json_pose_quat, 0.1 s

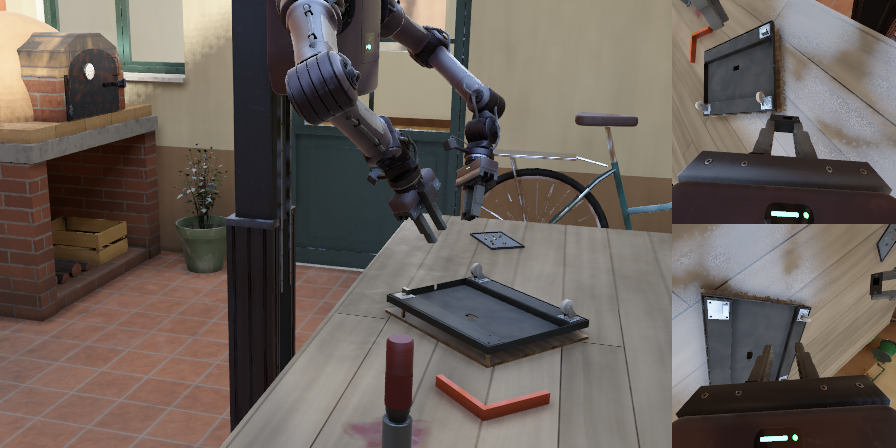R 299 -82 933, 42 33 -84, 32 81 48, 31. L 347 147 919, -1 -56 -83, -58 68 -45, 26. Base. Camera 531 -1649 1367, -26 93 -26, 96 28 1
{"right": {"position": [0.299, -0.082, 0.933], "rotation": [0.176, 0.214, 0.936, 0.218], "gripper": 0.031}, "left": {"position": [0.347, 0.147, 0.919], "rotation": [0.095, 0.289, -0.911, 0.277], "gripper": 0.026}, "base": [0.000, 0.000, 0.000]}

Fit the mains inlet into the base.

{"right": {"position": [0.316, -0.071, 0.956], "rotation": [0.242, 0.156, 0.911, 0.296]}, "left": {"position": [0.359, 0.111, 0.927], "rotation": [0.095, 0.327, -0.890, 0.302], "gripper": 0.000}}
